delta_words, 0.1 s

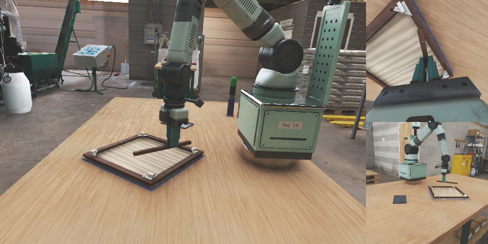R -17 308 771, 0 100 0, 56 0 -83, 10. Camera 396, 2 29 96, 100 -5 0

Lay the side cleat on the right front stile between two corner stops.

R right 16 up 3 away 18 ccw 9 close 9
